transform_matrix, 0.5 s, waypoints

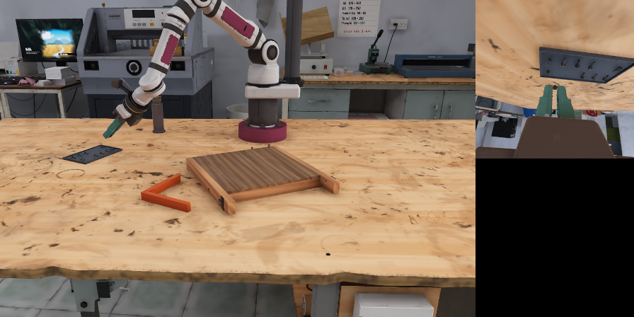R 187 -479 60, -30 -68 -67, 92 -40 0, 6. Camera 1349 -32 384, -94 -4 -33, -4 100 -1
matrix: 0.269 0.915 -0.299 0.187 0.610 -0.402 -0.683 -0.479 -0.745 0.001 -0.667 0.060; gripper: 0.006

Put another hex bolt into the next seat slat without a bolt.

matrix: 0.385 0.914 -0.126 0.220 0.883 -0.405 -0.237 -0.302 -0.268 -0.020 -0.963 0.075
